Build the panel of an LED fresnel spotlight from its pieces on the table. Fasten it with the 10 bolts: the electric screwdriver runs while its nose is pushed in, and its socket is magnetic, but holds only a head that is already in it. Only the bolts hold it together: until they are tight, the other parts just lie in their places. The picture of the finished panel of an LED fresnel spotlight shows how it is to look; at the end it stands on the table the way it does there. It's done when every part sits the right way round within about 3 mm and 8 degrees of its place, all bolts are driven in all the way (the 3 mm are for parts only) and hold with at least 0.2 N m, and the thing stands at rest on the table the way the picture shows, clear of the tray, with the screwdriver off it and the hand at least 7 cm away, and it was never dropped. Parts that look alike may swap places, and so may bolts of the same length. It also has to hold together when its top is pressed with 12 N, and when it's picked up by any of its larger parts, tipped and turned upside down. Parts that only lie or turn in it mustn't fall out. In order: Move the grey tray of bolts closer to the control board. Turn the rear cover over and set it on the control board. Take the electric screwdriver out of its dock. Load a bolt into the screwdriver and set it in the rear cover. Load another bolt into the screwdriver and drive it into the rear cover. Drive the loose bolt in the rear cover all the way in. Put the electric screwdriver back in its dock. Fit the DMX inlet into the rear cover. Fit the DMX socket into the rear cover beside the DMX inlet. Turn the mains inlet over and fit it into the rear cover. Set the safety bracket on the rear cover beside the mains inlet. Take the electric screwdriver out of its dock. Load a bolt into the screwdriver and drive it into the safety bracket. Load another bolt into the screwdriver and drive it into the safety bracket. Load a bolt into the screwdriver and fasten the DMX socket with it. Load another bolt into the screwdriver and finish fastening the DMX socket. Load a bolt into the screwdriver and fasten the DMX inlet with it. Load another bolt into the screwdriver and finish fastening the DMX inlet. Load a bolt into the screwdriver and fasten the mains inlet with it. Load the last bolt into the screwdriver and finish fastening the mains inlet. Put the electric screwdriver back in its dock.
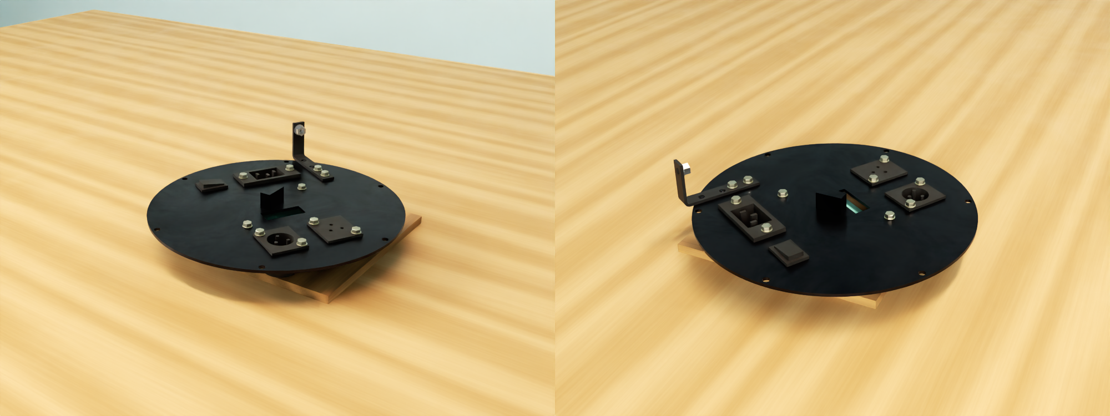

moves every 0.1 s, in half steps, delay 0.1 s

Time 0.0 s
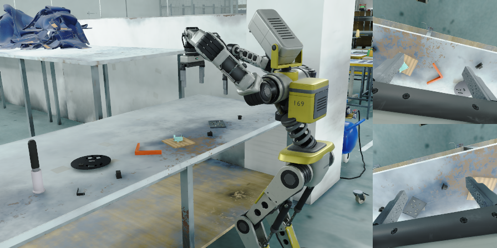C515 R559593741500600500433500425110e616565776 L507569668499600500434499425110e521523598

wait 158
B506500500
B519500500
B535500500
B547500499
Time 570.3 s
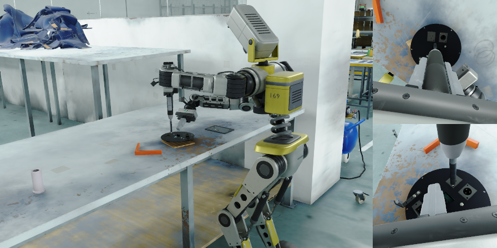C515 R484644735458556429414500551000e579613765 L476615739501600501514499599030e480560666

R482538486 L498502500
R493524495502498500500
R498514498
R500506498
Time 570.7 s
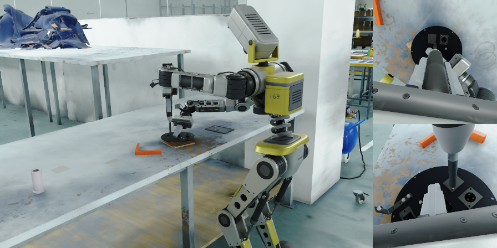C515 R481650733460557429413500549000e575612762 L476615739501600501514499599030e480560666

R500504500
hold
hold
hold
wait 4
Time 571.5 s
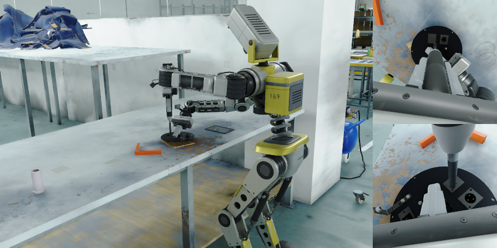C515 R481650733459557429413500550000e575612762 L476615738501600501514499599030e480560666

hold
hold
hold
hold
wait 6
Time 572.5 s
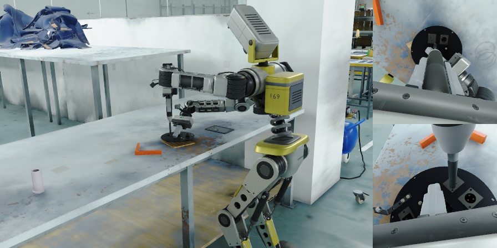C515 R481650733459557429413500550000e575612762 L476615739501600501514499599030e480560666

hold
hold
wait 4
L500502500
L500506498
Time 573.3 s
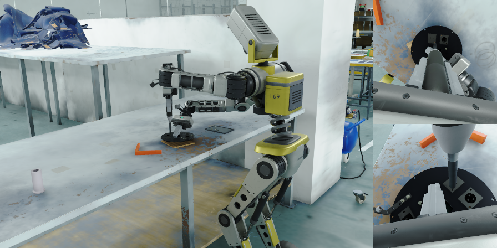C515 R481650733459557429413500550000e575612762 L476615739501600501514499599030e480561666

L500510498
L498510498
L498508500
L498502502
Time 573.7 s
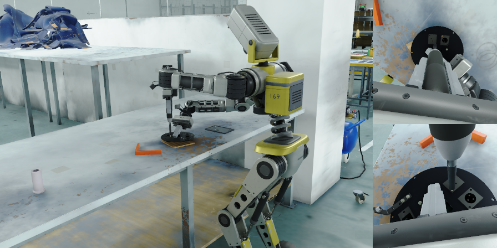C515 R481650733459557429413500550000e575612762 L476618738501600501514499599030e479561666

L498498502
L500498496
L503498494
L504498500
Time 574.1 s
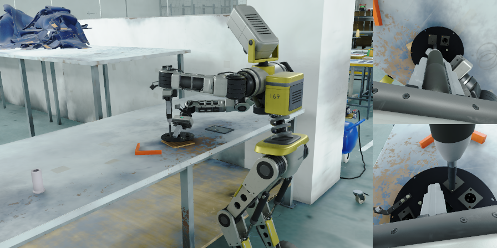C515 R481650733459557429413500550000e575612762 L476618738501600501514499599030e479562665

L504498504
L498498504
L496498500500500498500
L500498496
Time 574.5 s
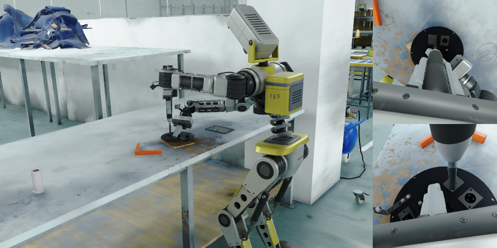C515 R481650733459557429413500550000e575612762 L476618738501600500514499599030e480562666

hold
L504500502
L502500504
L498500502
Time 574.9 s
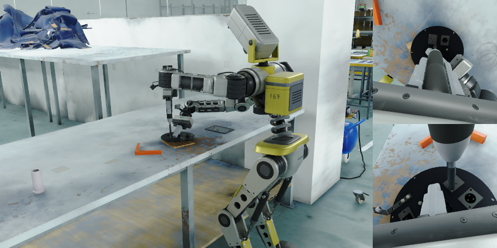C515 R481650733459557429413500550000e575612762 L476618738501600500514500599030e480562666

L496500498
L500500496
L504498498
L504498502
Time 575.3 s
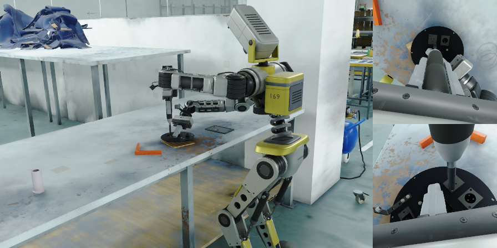C515 R481650733459557429413500550000e575612762 L476618738501600501514499599030e479562665

L500498504
L496498500
L496500496
L500500498
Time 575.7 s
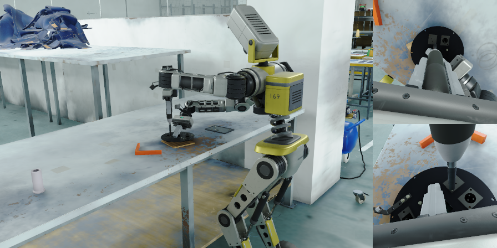C515 R481650733459557429413500550000e575612762 L476618738501600501514499599030e479562665

L502500500
hold
hold
L502498500
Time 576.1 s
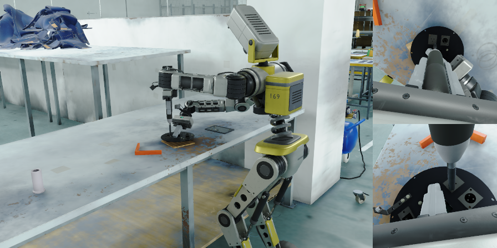C515 R481650733459557429413500550000e575612762 L476618738501600501514499599030e479562665

hold
hold
hold
L500500500
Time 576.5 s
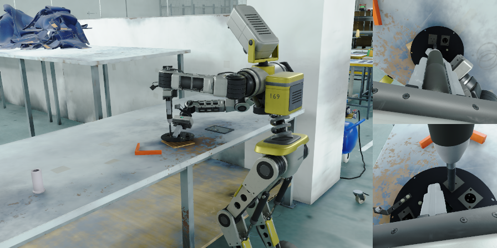C515 R481650733459557429413500550000e575612762 L476618738501600501514499599030e479562666

L500502500
L500504500
L500504500
L500506500
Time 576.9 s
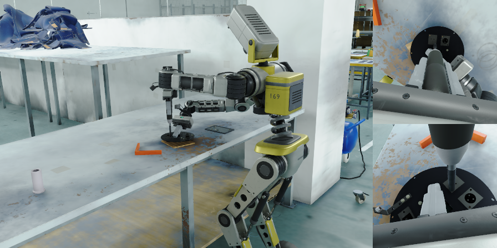C515 R481650733459557429413500550000e575612762 L476619738501600501514499599030e479562666

L500508500
L500512500
L500512500
L500512500
hold
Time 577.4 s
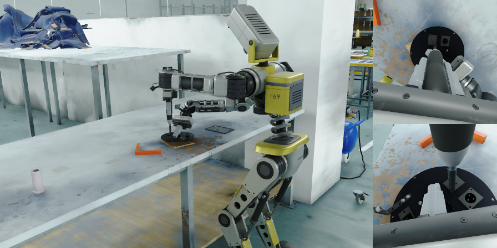C515 R481650733459557429413500550000e575612762 L476620738501600501514499599030e479563666

L500510500
L500510500
hold
hold
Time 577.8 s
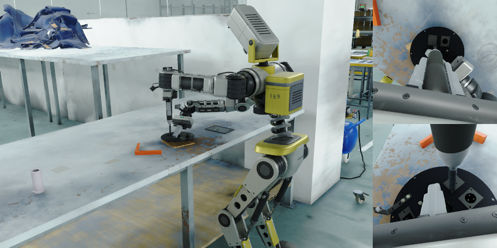C515 R481650733459557429413500550000e575612762 L476620738501600501514499599030e479563666

L500510500
hold
L500510500
hold
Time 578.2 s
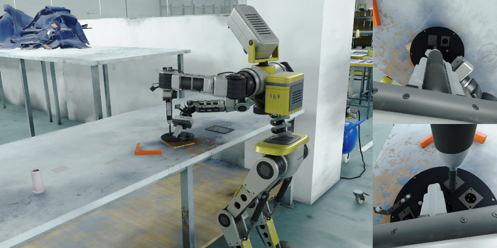C515 R481650733459557429413500550000e575612762 L476620738501600501514499599030e479563666

hold
L500510500
hold
hold
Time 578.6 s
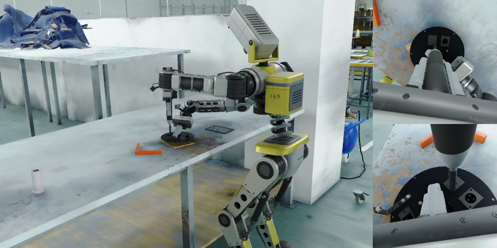C515 R481650733459557429413500550000e575612762 L476620738501600501514499599030e479563666

hold
hold
L500510498
hold
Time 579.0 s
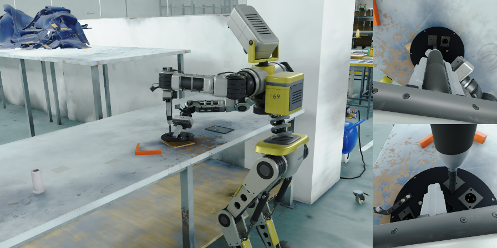C515 R481650733459557429413500550000e575612762 L476620738501600501514499599030e479563666

hold
hold
L500510498
hold
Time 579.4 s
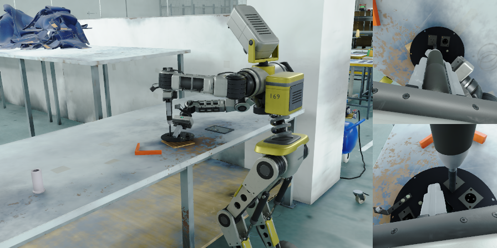C515 R481650733459557429413500550000e575612762 L476620738501600501514499599030e479563666

hold
L500510500
L500512500
hold
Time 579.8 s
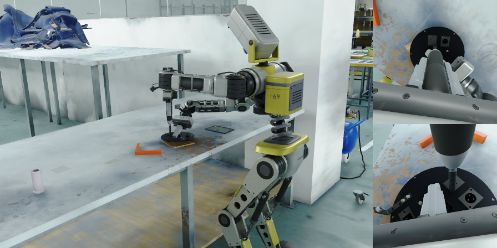C515 R481650733459557429413500550000e575612762 L476621738501600501514499599030e479563666

hold
hold
hold
hold
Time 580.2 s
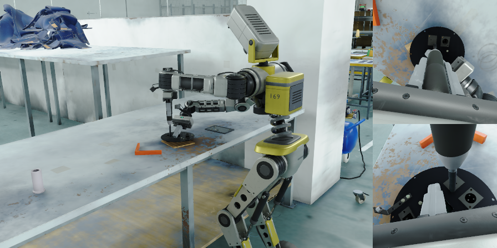C515 R481650733459557429413500550000e575612762 L476621738501600501514499599030e479563666

L500510500
hold
hold
hold
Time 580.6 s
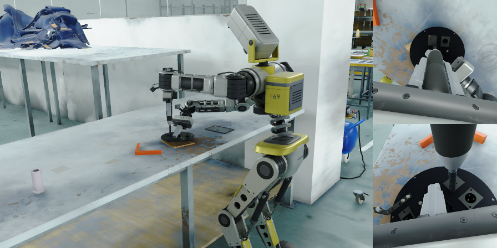C515 R481650733459557429413500550000e575612762 L476621738501600501514499599030e479563666

L500510500
hold
L500510498
hold
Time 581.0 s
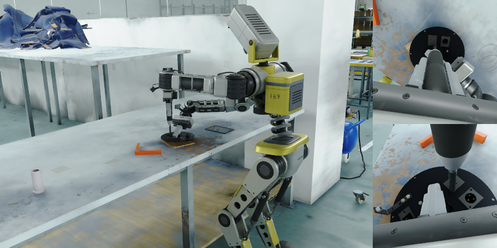C515 R481650733459557429413500550000e575612762 L476621738501600501514499599030e479563666

hold
hold
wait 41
L500508500
L500504500
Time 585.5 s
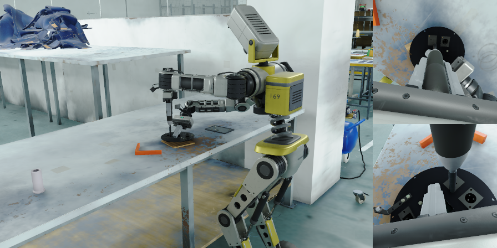C515 R481650733459557429413500550000e575612762 L476621738501600501514499599030e479563666

L500496500
L500490498
L500486498
L500478498
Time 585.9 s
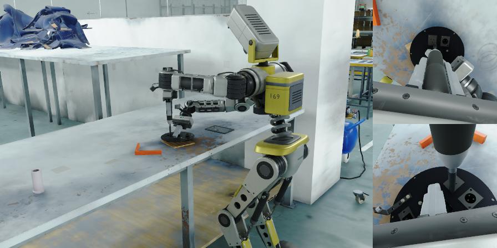C515 R481650733459557429413500550000e575612762 L476620738501600501514499599030e479563666

L500476500
L500488502
R502498502 L500494502
R504488502500502496514 L500496500
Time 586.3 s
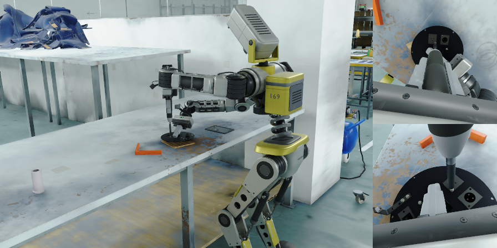C515 R481650733460557429413500550000e575612762 L476617738501600501514499599030e479561666

R513470510497510490508 L500496500
R524452519494516479500 L500494500
R538440535490528465500e534488538 L500482500
R549428548488540452500 L500468500
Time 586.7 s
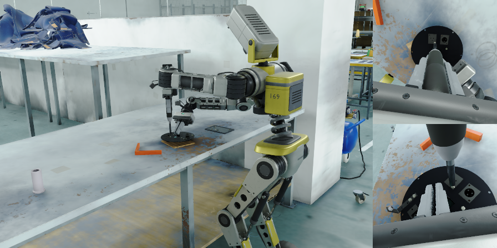C515 R484644735460560431417508555006e578612766 L476616738501600501514499599030e479561666

R562430556485548444500 L500450500
R568436558483556440500 L502438500
R568444556483562438500 L502426500
R564452554485564438500 L506424501
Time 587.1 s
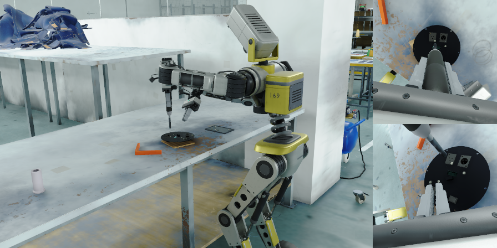C515 R497629747462569438452542577006e588607777 L476606738501600501514499599030e480556666

R560460553485566440500e532476532 L519438510
R556468553485568444500 L534458520
R554480553486570446500 L553486532
R554488551488570448500 L570510541
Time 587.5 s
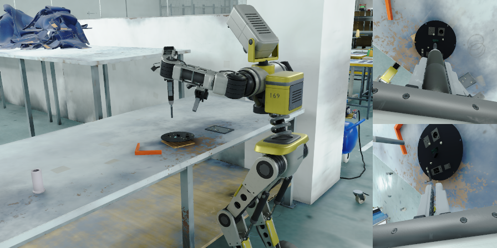C515 R510620759466579448516559579006e597602785 L480593740501600501514499599030e482550669

R551498546490572450500 L579522546
R547506544490576452500 L581524548
R543518541491578457500 L583528548
R543528541493578459500 L585530550
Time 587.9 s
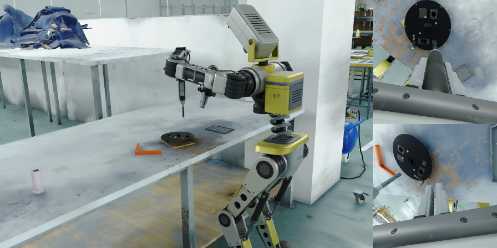C515 R521619769471587459573547549006e604598789 L496597750501600500514499599030e488551678

R540536537495580461500 L575526545
R536542535496582463500 L564520536
R532554532496582465500 L545512526
R530564532498582470500e523522493 L528508515
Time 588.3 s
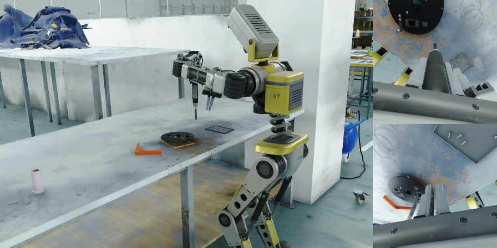C515 R531628779477594473597520486006e613599790 L514603760501600500514499599030e497553691

R527570527499580474500 L513504508
R523572523501576478500
R520566516502564482500
R517558512501548488500 L500498500
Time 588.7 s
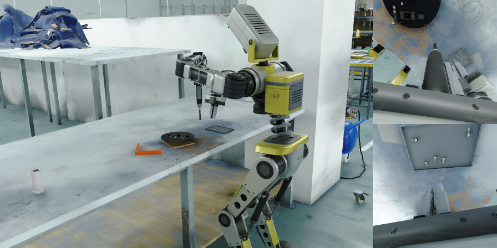C515 R537644784483597485575503434006e617604788 L517604762501600501514499599030e498554692

R507540507501528494500
R504524502500514496500
R500510500
hold
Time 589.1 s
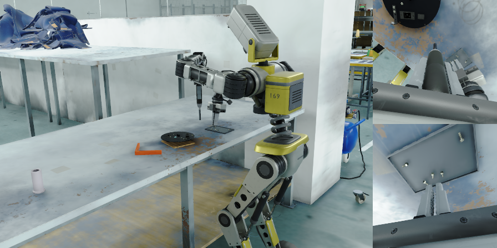C515 R538651786485598488561500421006e618606787 L517604762501600501514499599030e498554692

hold
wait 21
R500502500
R500508502
R500514500500502500500
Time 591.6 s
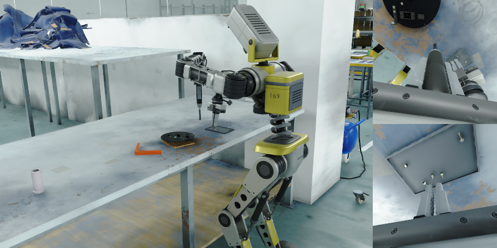C515 R538651786485598488561500420006e618606787 L517604762501600501514499599030e498554692

R500522500500504500500
R500524500
R500520500502502500500
R500516500
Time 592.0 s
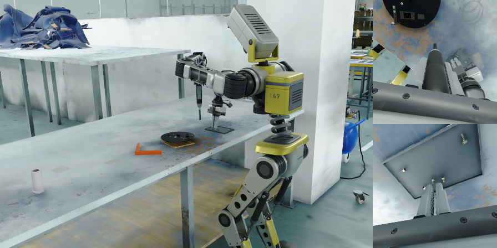C515 R538656786485598488559500419006e618608786 L517604762501600501514499599030e498554692

R500510500
R500504500
R500502500500500500494
hold
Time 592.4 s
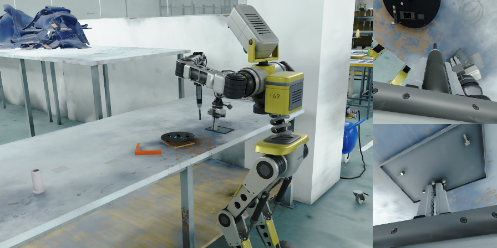C515 R538658786485598489559500419006e618608785 L517604762501600501514499599030e498554692

hold
hold
hold
hold
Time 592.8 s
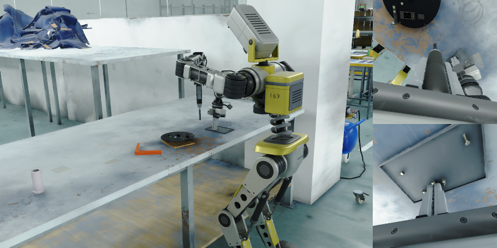C515 R538658786485598489559500419001e618608785 L517604762501600501514499599030e498554692

hold
hold
hold
hold
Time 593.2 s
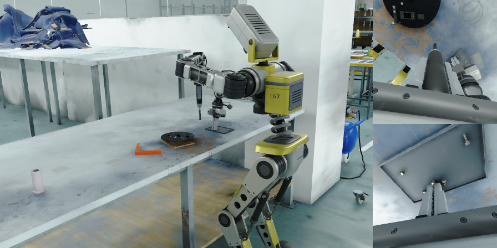C515 R538658786485598489559500419002e618608785 L517604762501600501514499599030e498554692

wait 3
R500498500
R500492498500498500500
R498482498500490504500
R496472496499478508500
R493470491498462514500
